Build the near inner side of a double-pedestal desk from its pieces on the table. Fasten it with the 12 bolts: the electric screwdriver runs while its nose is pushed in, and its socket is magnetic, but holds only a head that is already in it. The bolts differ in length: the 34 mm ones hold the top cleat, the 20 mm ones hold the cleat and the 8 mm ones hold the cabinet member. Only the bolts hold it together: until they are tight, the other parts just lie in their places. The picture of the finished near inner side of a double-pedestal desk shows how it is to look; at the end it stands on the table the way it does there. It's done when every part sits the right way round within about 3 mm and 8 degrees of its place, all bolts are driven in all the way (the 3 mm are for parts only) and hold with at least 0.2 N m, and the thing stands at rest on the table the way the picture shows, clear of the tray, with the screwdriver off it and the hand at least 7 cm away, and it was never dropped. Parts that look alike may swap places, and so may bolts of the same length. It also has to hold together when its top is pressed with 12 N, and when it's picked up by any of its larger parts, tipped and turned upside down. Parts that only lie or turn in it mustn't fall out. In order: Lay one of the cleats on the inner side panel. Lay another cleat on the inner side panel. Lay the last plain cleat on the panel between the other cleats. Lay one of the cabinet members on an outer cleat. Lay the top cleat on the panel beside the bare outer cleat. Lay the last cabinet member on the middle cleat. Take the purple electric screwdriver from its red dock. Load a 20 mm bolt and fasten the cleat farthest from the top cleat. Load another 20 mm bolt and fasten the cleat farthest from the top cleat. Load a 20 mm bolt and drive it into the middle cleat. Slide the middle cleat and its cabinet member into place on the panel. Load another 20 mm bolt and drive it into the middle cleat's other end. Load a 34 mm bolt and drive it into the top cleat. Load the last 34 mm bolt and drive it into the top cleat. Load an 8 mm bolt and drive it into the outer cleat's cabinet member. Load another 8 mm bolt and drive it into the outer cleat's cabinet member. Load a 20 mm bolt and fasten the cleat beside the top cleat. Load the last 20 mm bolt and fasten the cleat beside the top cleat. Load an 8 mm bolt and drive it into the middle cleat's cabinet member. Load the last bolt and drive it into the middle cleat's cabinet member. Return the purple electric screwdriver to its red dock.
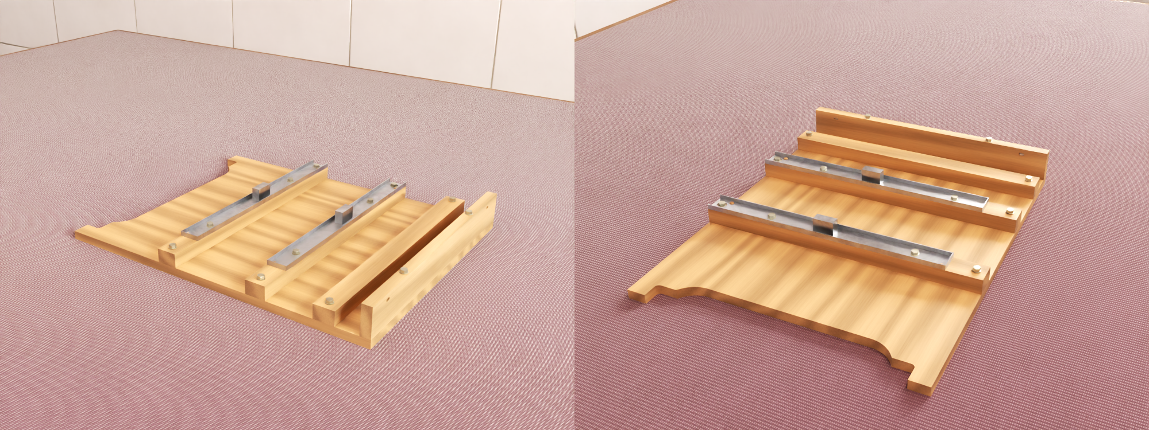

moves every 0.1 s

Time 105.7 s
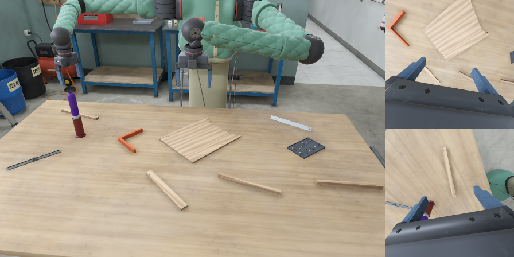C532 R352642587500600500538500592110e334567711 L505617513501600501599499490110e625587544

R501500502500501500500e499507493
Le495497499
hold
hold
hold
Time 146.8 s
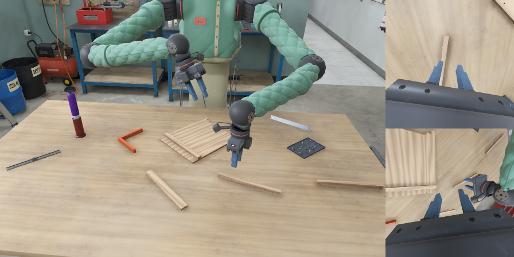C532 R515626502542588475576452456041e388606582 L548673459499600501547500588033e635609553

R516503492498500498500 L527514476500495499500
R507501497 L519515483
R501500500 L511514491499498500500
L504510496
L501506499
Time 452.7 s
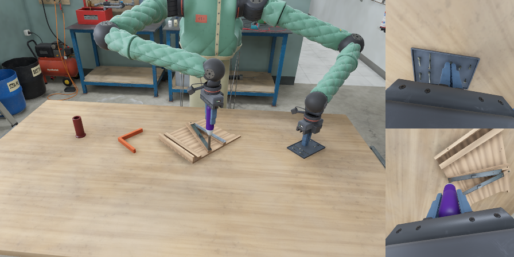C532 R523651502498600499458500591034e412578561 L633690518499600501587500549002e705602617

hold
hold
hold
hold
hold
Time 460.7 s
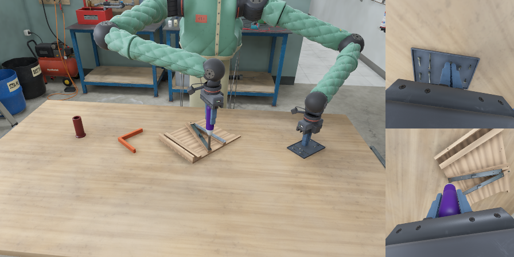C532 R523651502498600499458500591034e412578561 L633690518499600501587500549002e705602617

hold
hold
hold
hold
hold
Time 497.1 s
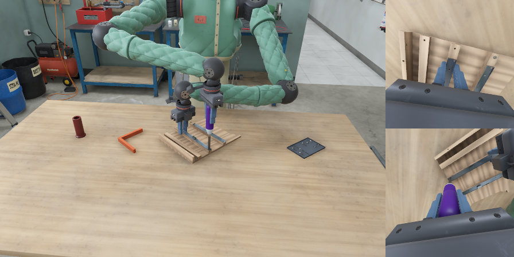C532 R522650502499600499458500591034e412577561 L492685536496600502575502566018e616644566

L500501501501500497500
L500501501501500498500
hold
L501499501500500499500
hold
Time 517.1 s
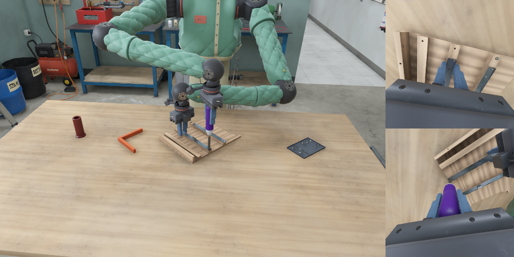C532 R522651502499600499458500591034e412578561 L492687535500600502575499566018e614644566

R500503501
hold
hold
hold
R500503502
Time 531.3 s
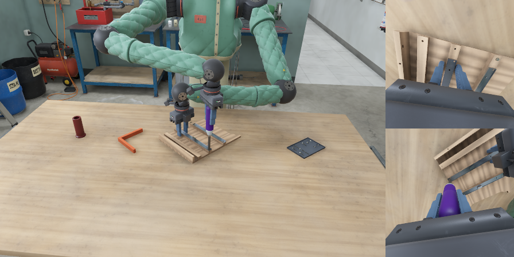C532 R522651502498600499459500591033e413582562 L492688536500600502574499567028e614643566

L501498501
L501496500
L500493501
L500489503
L500485505
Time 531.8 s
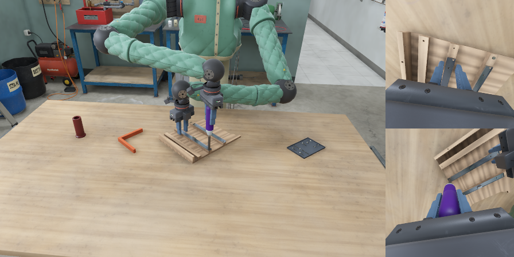C532 R522651502498600499459500591033e413582562 L492685536500600502574499567028e614643566

L501481509e501495495
L502479513
L508479516500501500500
L514482515500501500483
L525484511500501500500
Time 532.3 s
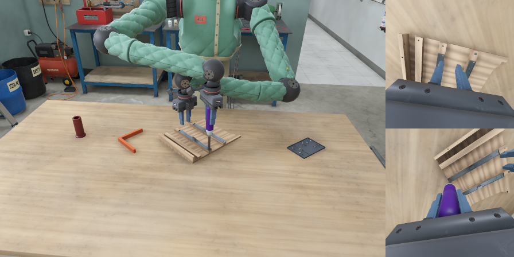C532 R522651502498600499459500591033e413582562 L497675542500600501575499566028e617641565

L534487505
L544491498500502500500e539490507
L551493493
L554494490500502500500
L554495490501503500500e547486514
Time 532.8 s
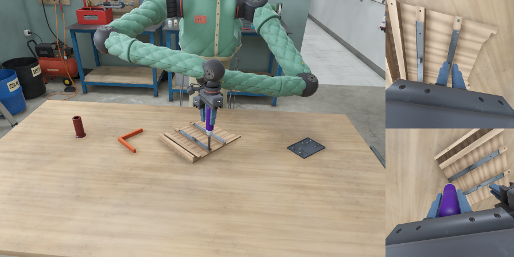C532 R522651502498600499459500591033e413582562 L521671540500600501577500564011e639636570

L555497490
L554497489500502500500
L555499490500503499500
L556499490500503499500e543481520
L555498490500502500500
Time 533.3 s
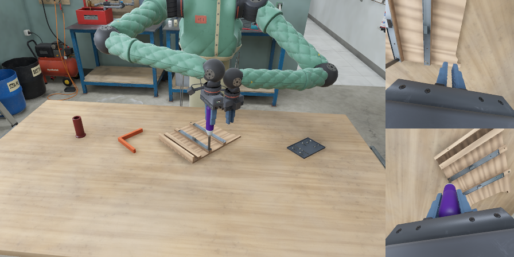C532 R522651502498600500459500591033e413582562 L551671534500600501580499560011e664627580

L556498490500502500500
L554499490500502500500
L555499489499503499500
L555498489e532479523
L554499490500502500500
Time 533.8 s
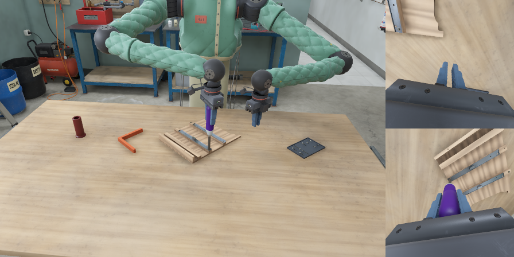C532 R523651502498600499459500591033e413582562 L580671528500600501582500557011e685617594

L556499489500502500500
L556500490500503500500
L554500490
L555503490500502499500
L553507490500503499500e517485518
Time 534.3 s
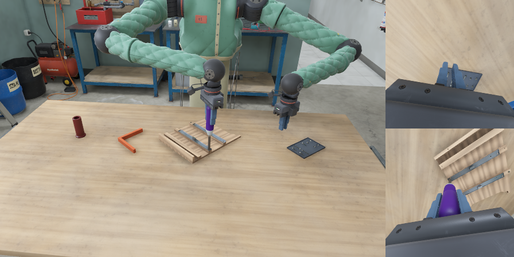C532 R523651502498600499459500591033e412582562 L609672522500600501585499553011e699607608

L551511490
L549514491499502500500
L543518493500502500500
L533518494500502500500
L525518495
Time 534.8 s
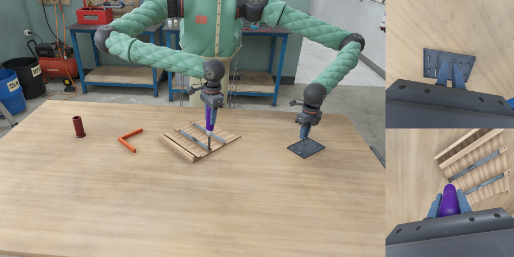C532 R523651502498600499459500591033e412582562 L631681518499600501587500550011e706601617

L514514497
L505511500
L500508501
L499505501
L499501501
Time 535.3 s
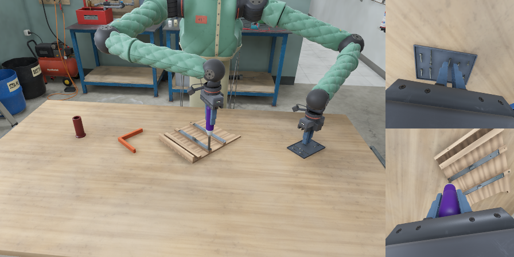C532 R522651502498600500459500591033e412582562 L634687517500600501587500550011e706603618

hold
hold
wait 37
L499500501
L499501501499499500500
L498503501
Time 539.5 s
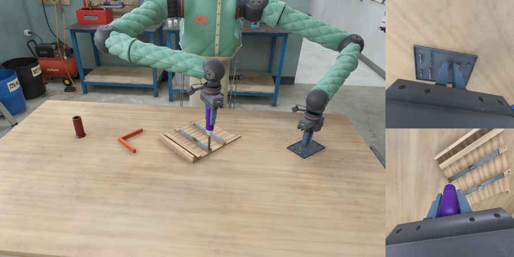C532 R522651502498600500459500591033e412582562 L634688517500600501586500550011e705603618

L498505500500499499500
L498505500500499499500
L499502501
hold
R499503502 L500499501
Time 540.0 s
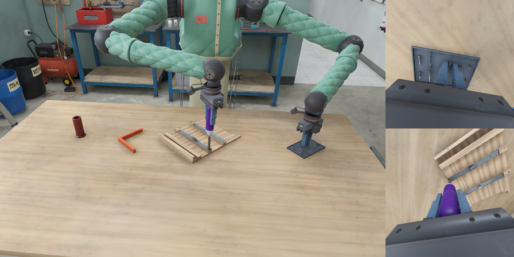C532 R522651502498600500459499591033e412582562 L633690517500600501586499551011e705604617

L499499501500500500496
hold
hold
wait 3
L499498502
hold
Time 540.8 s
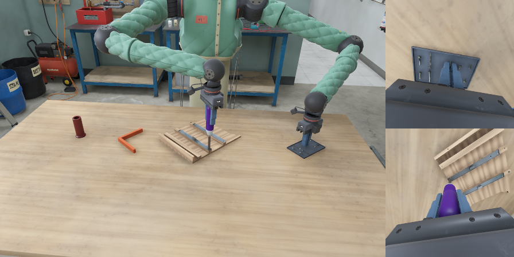C532 R522651502498600499459500591033e412582562 L633690517500600501586499551005e705604617

L499498502
L499499501
hold
hold
L499499501500500500495
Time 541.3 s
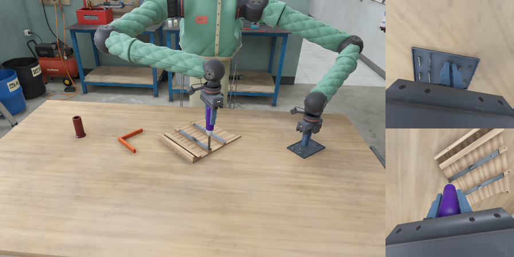C532 R522651502498600499459500591033e412582562 L633690518500600501586499551005e705604617

hold
hold
hold
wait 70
L500498501
L499495500
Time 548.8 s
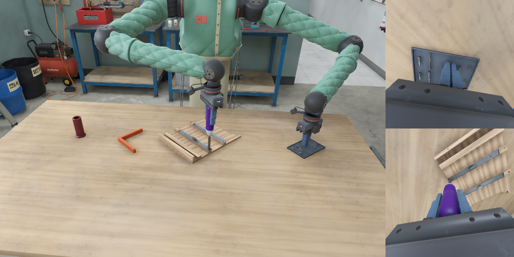C532 R522651502498600499459500591033e412582562 L633690518500600501586499551002e705604617

R499501501 L499492500499501500500
R499500501501500500500 L497487500499506501500
R500499499501500501500 L495483501498512501500
R502498496503500502500 L491480500496521502500e501492498
R503498493505500503500 L488478499494530503500
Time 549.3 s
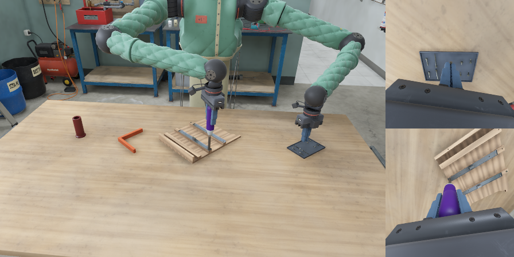C532 R523650501496600504459495591033e414581561 L631683517497600497595504530002e706601618

R505499490508500504500 L485477499492538503500
R506500487509500504500 L483478499490543503500
R507501486510500505500 L480478498489547502500
R506502486510500505500 L480481498488546501500
R506503486510500505500 L478484498486546500500
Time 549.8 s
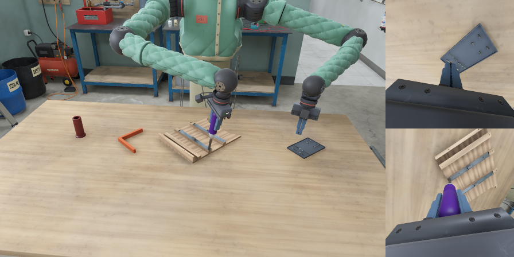C532 R526651493487596525460472587033e430581555 L621673516486598484587505452002e709596621

R506503486510499505500 L477487499485546499500
R506501487509499504500 L474491499483547497500e498501495
R506499488508500504500 L473494499482546496500
R505493489506500503500e541494493 L471495499481545495500
R506486491505500502500e537484493 L472496498480544494500
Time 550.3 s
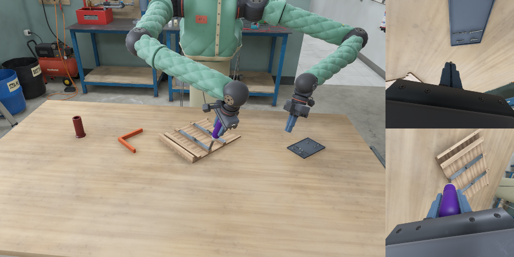C532 R529652487480590539463457582033e448581552 L609670514474593473530481406002e709595621

R508477493502501498500 L472496498479543493500e495507492
R512471497500502493500 L472496498477544492500
R516462503499503487500 L473493498476542490500
R520462510499503482500 L472497499475541489500
R525460515498504478500 L471496499474540488500
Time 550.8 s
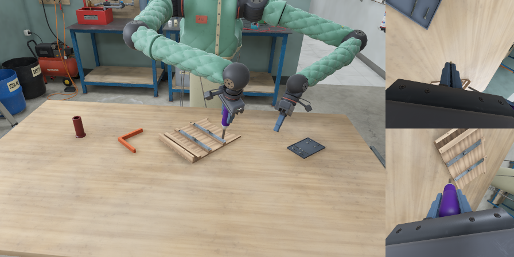C532 R538635487500592539458465583033e446574551 L594668513461583460449445434002e707597618

R528459518497506476500 L472496499473539488500
R526465518498505477500 L472496498472538487500
R521473515498504481500 L473496498471537485500
R515485512499503487500 L473495499470536484500
R509492509500502492500 L473493499469535483500
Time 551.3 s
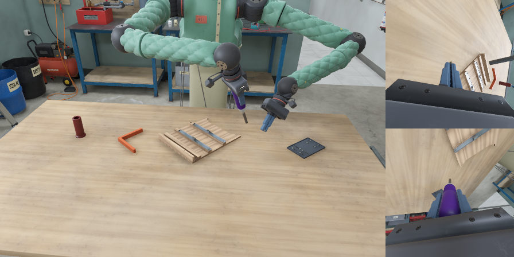C532 R549623494531589534455482588033e433578554 L581667511451573451415447505002e705600615

R505497506 L473491499469532483500
R502499503 L475491499470530484500
L478491499473525485500
L481492500477521487500
R499498502 L486493501484515491500
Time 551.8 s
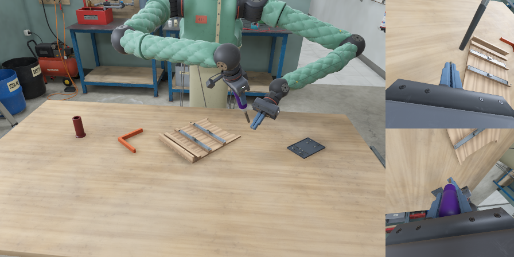C532 R551623495534588535455482588033e432579555 L569663510443561444425489565002e702601610

L491495501490509494500
L496497501495504497500
hold
hold
L499499501500500500500
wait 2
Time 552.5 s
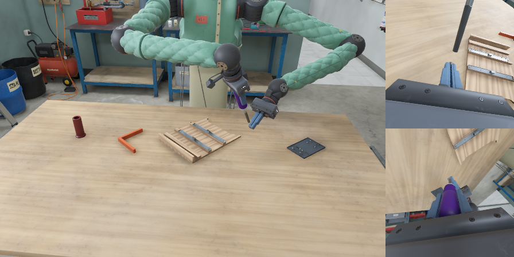C532 R551623495534588535455482588033e432580555 L567663510442559444430500572002e701600609

L499498502
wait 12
R499498501
R500499502
R501502503
R503505504
R504507504
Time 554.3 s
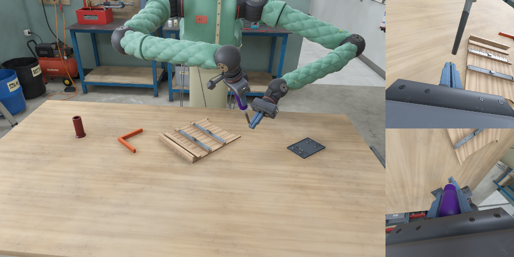C532 R552625496534588535455482588033e433581555 L567662510442559444430500572002e702600609

R503507504
R502505504
R502503504
R502503503
R501503503
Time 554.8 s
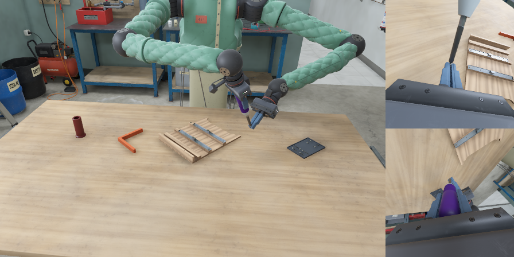C532 R554629497534588535455482588033e434583555 L567663510442559444430500572002e702600609

R501503503
R501503504
R501503504
R501503504
hold
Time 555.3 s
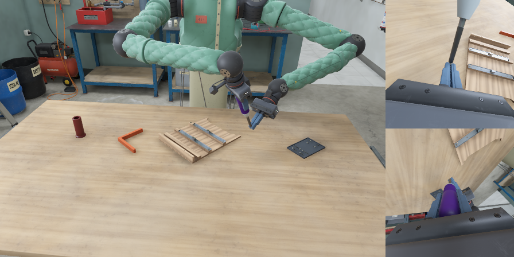C532 R554630498533588534455483588033e434583555 L567663510442559444430500572001e702600609

L498495500
hold
R499499502
R499498501
R499497501
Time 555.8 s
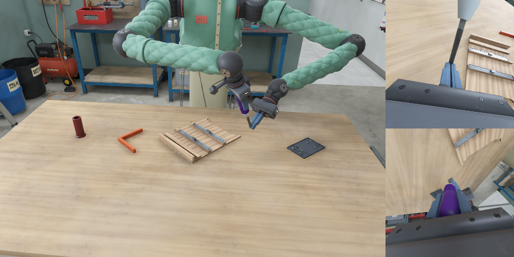C532 R554630498533588535455482588033e434583555 L567663510442559444430500572001e702600609

R499496501
R499497501
hold
hold
hold
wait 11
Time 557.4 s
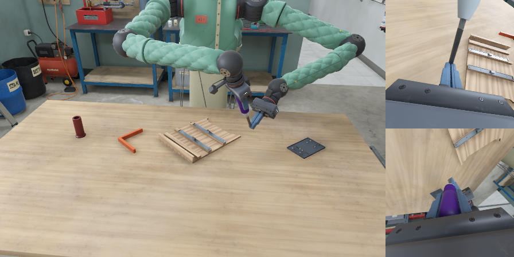C532 R554629497533588535455482588033e434583555 L567663510442559444430500572001e702600609

hold
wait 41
L499498501499500500514
L499498501499500500510
hold
R498497502
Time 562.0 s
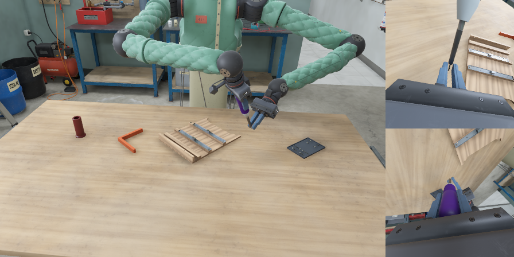C532 R554630497534588534455483588033e434583555 L567662510442558443430500572011e702600609

hold
hold
L499499502
L500498503
L502495505
R498497501 L507493507501499500500
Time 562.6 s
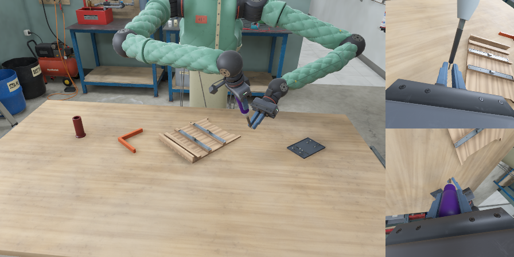C532 R554629497534588535455482588033e434583555 L568662511442558443430500572011e702600610

R496496502 L512491509503498500500
R490496505499500501500 L519493509508495500500
R483496510497500502500 L528497508515490500500
R475497516496500503500 L536504505522484500500
R467499522496500504500 L544510502528477500500
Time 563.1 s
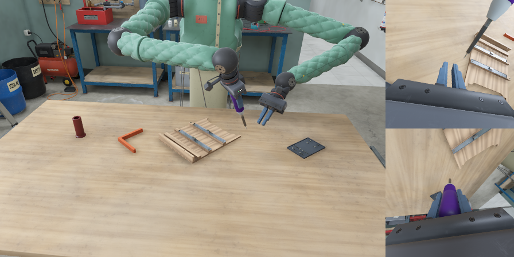C532 R549629500532589532456484588033e426582557 L578660514448567447423489563011e707592615

R460501527495500506500 L549514499532472499500
R456502531494500507500 L554516497534468497500e497492491
R454502532493500507500e460490516 L555517497533465495500
R455503532494500506500 L552520498530463492500
R454502533494500507500 L548523499527464490500
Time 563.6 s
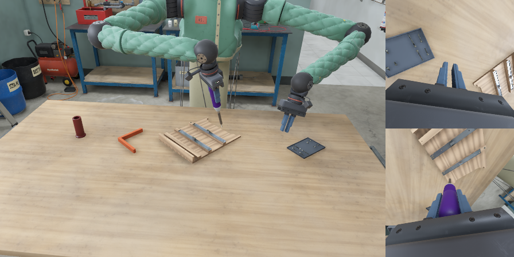C532 R528631514521595521457489590033e403577566 L605669513474592471404473501011e707588614

R454502533494500507500 L541524498523466489500e485507475
R454503532494499507500 L531525500518472490500
R454503532494500507500 L522525500513479491500
R454503533493500507500 L514522501508486493500
R455502532493500507500e468492525 L506515500504493496500
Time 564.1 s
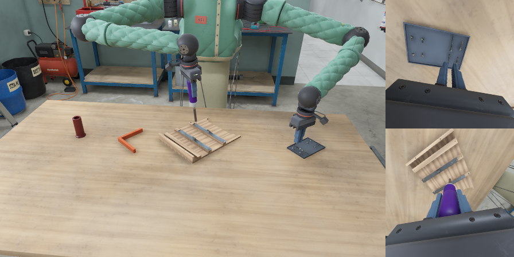C532 R502634532508599508458496591033e382573580 L622683512499600499415498447011e702592606

R459503529494500506500 L502510500e492508490
R465505525496500505500 L500506500
R472505519497500504500 L500501500
R480510514498500504500
R489508507
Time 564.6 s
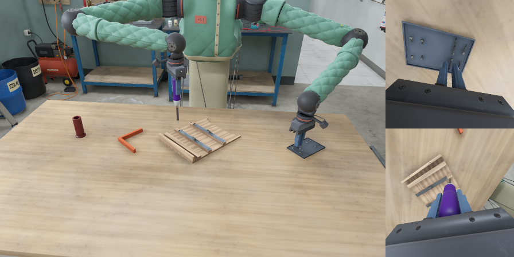C532 R485638544499600500458500591033e369570591 L623687512500600500416500445011e701593605

R496507503
R498505501
R499502501
R499501502499500500500 L499498501
hold
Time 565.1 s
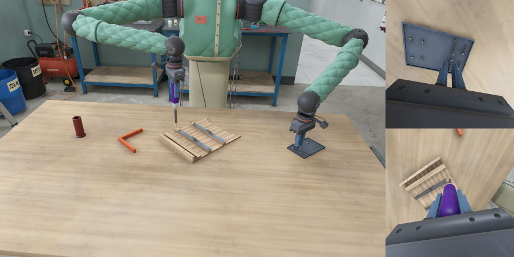C532 R484641544498600500459500591033e369572592 L623687512500600500416500445011e701593605

hold
hold
hold
hold
hold
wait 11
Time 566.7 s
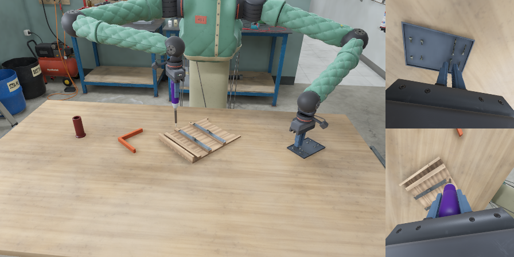C532 R484642544498600499458500591033e369572592 L623687512500600500416500445011e701593605

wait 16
R500499501
R500501501
R501503502
R501504502
R500503502
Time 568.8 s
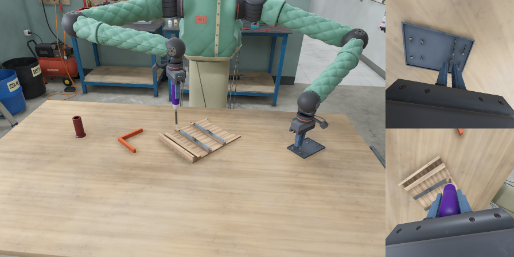C532 R485644544498600499458500591033e369573591 L623687512500600500416500445011e701593605

R499501501
R499500501
hold
hold
hold
hold
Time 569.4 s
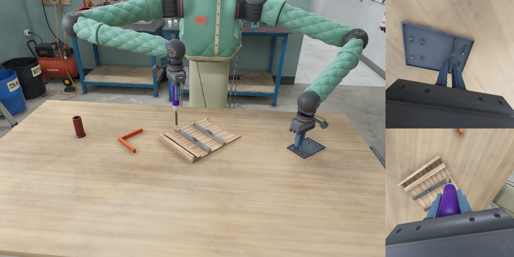C532 R485645544498600499458500591033e369573591 L623687512500600500416500445011e701593605

hold
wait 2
R499499501
R499501501
R499501502
hold
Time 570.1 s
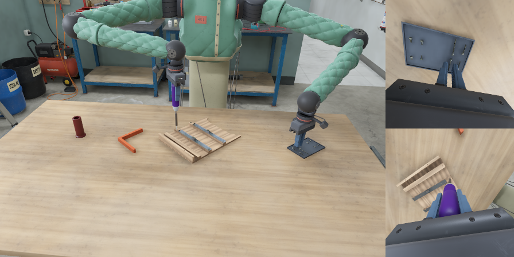C532 R485646545498600499458500591033e369574591 L623687512500600500416500445011e701593605

R499498501
hold
hold
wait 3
R499500501
R499503501
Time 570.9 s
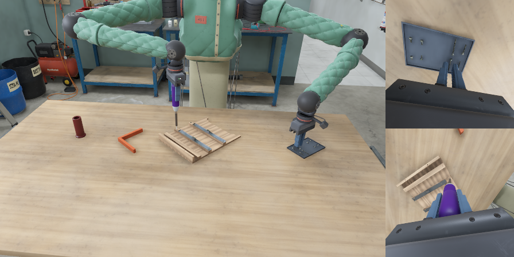C532 R485646544498600499458500591033e369574591 L623687512500600500416500445011e701593605

R499504502
R499504502
R499503501
R499503501
R499504501
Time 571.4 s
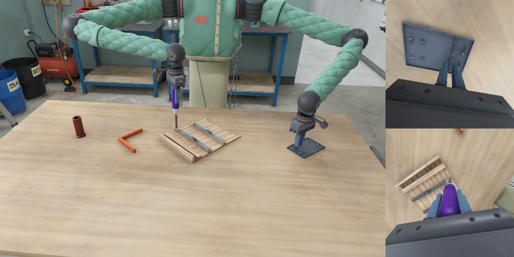C532 R485649544498600499458500591033e369576591 L623687512500600500416500445011e701593605

R499505501
hold
R499502501
hold
hold
